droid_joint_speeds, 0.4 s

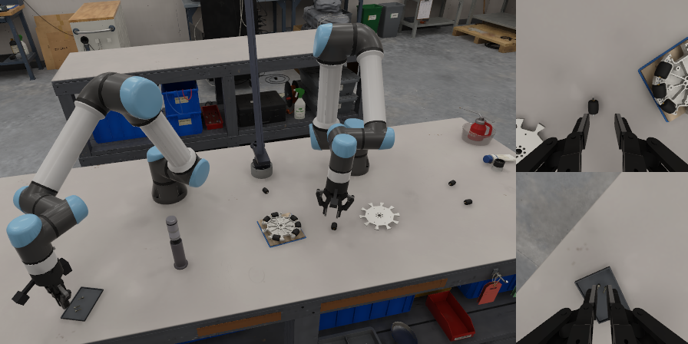R joints -41 26 99 126 90 4, 607 -718 75, 0 0 -100, -71 -71 -1, 13. L joints 14 3 128 132 86 -13, 431 172 88, -1 -7 -100, -45 -89 6, 36. Camera 1388 -263 958, -82 14 -56, 20 98 -4

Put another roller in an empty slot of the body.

[0.00, 0.00, 0.00, 0.00, 0.00, 0.00, 0.84, -0.01, 0.04, 0.02, 0.04, 0.09, -0.07, 0.58]
